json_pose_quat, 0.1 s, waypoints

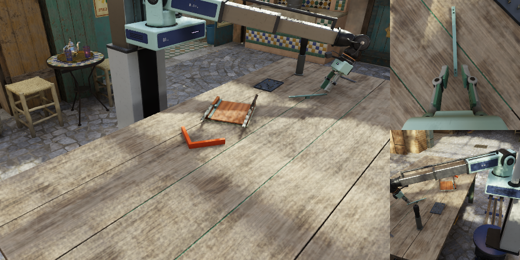R 788 329 52, -31 -40 -86, -79 61 0, 29. Base. Camera 1288 -1081 610, -59 63 -50, 73 68 0
{"arm": {"position": [0.788, 0.329, 0.052], "rotation": [0.234, 0.428, -0.866, 0.113], "gripper": 0.029}, "base": [0.000, 0.000, 0.000]}

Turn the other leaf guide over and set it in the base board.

{"arm": {"position": [0.788, 0.331, 0.034]}, "base": [0.000, -0.001, 0.000]}
